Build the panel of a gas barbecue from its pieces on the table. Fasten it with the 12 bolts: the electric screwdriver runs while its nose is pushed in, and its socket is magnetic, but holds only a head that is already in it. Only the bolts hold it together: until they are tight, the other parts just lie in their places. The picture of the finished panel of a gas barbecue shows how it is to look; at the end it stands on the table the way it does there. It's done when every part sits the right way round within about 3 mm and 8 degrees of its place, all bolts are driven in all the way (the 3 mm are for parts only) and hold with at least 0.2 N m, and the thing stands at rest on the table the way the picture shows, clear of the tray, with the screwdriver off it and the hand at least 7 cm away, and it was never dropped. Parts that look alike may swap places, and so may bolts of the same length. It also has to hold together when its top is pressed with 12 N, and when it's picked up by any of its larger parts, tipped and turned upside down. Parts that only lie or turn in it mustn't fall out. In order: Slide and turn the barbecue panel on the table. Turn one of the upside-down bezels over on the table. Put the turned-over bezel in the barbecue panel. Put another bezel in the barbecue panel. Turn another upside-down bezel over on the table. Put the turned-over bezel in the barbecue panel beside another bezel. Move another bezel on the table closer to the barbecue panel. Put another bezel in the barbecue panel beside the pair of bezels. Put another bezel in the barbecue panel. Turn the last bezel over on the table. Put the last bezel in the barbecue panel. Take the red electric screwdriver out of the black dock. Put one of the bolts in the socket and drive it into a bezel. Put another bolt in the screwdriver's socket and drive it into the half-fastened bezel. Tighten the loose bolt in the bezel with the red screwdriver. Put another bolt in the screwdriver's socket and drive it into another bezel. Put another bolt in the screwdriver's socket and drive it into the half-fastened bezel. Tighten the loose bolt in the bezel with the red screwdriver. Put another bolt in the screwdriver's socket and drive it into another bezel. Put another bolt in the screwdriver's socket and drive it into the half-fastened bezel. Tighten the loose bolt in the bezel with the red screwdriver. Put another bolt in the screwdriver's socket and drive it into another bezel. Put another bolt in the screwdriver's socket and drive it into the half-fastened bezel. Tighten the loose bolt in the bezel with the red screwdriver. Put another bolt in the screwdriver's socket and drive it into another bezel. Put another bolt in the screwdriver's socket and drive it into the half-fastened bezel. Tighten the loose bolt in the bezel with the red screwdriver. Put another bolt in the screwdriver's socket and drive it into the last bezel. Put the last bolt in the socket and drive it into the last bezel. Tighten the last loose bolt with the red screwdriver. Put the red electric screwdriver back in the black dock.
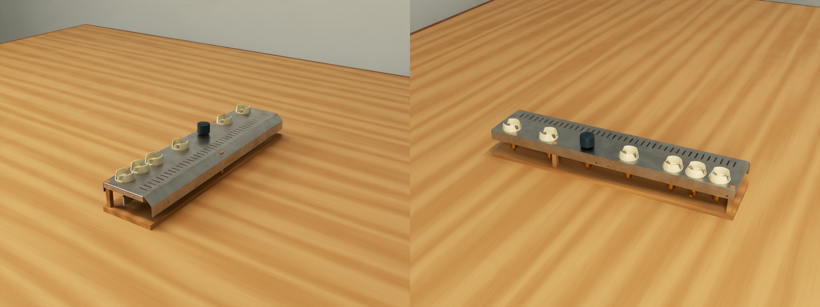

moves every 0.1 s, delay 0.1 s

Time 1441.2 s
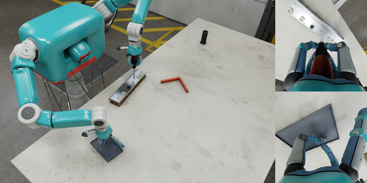C544 R465767437506599512544486589004t500491611i597500608m500509611r404500608e389714430 L499726540498600498422499562022t500519621i518500622m500483621r482500621e516634600

Lt501479487i468501478m504529480r532501477
Lt501479487i468501478m504529480r532501477
Li468501477m504529480r532501476
Li468501477m504529480r532501476
Li468501477m504529480r532501476
Lt501479487i468501478m504529480r532501477
Lt501479487i468501478m504529480r532501477
Li468501477m504529480r532501476
Lt501479487i468501477m504529480r532501477
Lt501479487i468501477m504529480r532501477
Li468501477m504529480r532501476
Li468501477m504529480r532501476
Lt501479487i468501477m504529480r532501477
Lt501479487i468501477m504529480r532501477
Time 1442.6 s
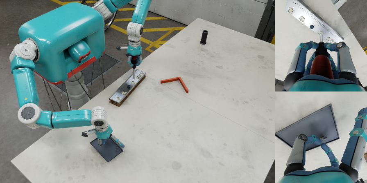C544 R465767437506599512544486589004t500491611i597500608m500509611r404500608e389714430 L499726540498600498422499562022t500519621i518500622m500483621r482500621e516634600

Lt501479487i468501477m504529480r532501477
Lt501479487i468501477m504529480r532501477
L499498501t501479487i468501477m504529480r532501477
L499500501t501479487i468501477m504529480r532501477
L499502500t501479487i468501477m504529480r532501477
L498503500t501479487i468501477m504529480r532501477
L498503500t501479487i468501477m504529480r532501477
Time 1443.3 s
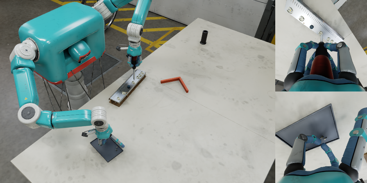C544 R465767437506599512544486589004t500491611i597500608m500509611r404500608e389714430 L499727540498600498422499562022t500519621i518500622m500483621r482500621e516634599

L499503501t501479487i468501477m504529480r532501477
L499503501t501479487i468501477m504529480r532501477
L499503500t501479487i468501477m504529480r532501477
L499501500t501479487i468501477m504529480r532501477
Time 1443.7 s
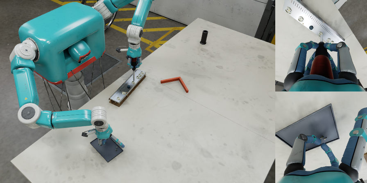C544 R465767437506599512544486589004t500491611i597500608m500509611r404500608e389714430 L498730540498600498422499562022t500519621i518500622m500483621r482500621e516635598

Lt501479487i468501477m504529480r532501477
Lt501479487i468501477m504529480r532501477
Lt501479487i468501477m504529480r532501477
Lt501479487i468501477m504529480r532501477
Lt501479487i468501477m504529480r532501477
Lt501479487i468501477m504529480r532501477
Lt501479487i468501477m504529480r532501477
Lt501479487i468501477m504529480r532501477
Lt501479487i468501477m504529480r532501477
Lt501479487i468501477m504529480r532501477
Lt501479487i468501477m504529480r532501477
Lt501479487i468501477m504529480r532501477
Lt501479487i468501477m504529480r532501477
Lt501479487i468501477m504529480r532501477
Lt501479487i468501477m504529480r532501477
Lt501479487i468501477m504529480r532501477
Lt501479487i468501477m504529480r532501477
Lt501479487i468501477m504529480r532501477
Lt501479487i468501477m504529480r532501477
Lt501479487i468501477m504529480r532501477
Lt501479487i468501477m504528480r532501477
Lt501479487i468502477m504528480r532501477
Lt501479487i468502477m504529480r532501477
Lt501479487i468502477m504529480r531501477
Lt501479487i468502477m504528480r531501477
Lt501479487i468502477m504528480r532501477
Lt501479487i468502477m504528480r532501477
Lt501479487i468502477m504528480r531501477
Lt501479487i468502477m504528480r531501477
Lt501479487i468502477m504528480r531501477
Lt501479487i468502477m504528480r532501477
Lt501479487i468502477m504528480r532501477
Lt501479487i468502477m504528480r531502477
Lt501479487i468502477m504528480r531502477
Lt501479487i468502477m504528480r531502477
Lt501479487i468502477m504528480r531502477
Lt501479487i468502477m504528480r531502477
Lt501479487i468502477m504528480r531502477
Lt501479487i468502477m504528480r531502477
Lt501479487i468502477m504528480r531502477
Lt501479487i468502477m504528480r531502477
Lt501479487i468502477m504528480r531502477
Lt501479487i468502477m504528480r531502477
Lt501479487i468502477m504528480r531502477
Lt501479487i468502477m504528481r531502477
Lt501479487i468502477m504528481r531502477
Lt501479487i468502477m504528480r531502477
Lt501479487i468502477m504528480r531502477
Lt501479487i468502477m504528481r531502477
Lt501479487i468502477m504528481r531502477
L500499501t501479487i468502477m504528481r531502477
L500501501t501479487i468502477m504528480r531502477
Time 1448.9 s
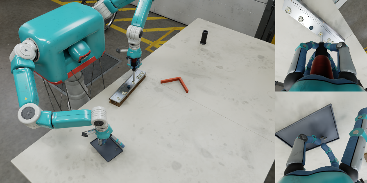C544 R465767437506599512544486589004t500491611i597500608m500509611r404500608e389714430 L498730540498600498422499562022t500519621i518500622m500483621r482500621e517635598

L500501501t501479487i468502477m504528480r531502477
L500501500t501479487i468502477m504528481r531502477
L499500500t501479487i468502477m504528481r531502477
L499499501t501479487i468502477m504528481r531502477
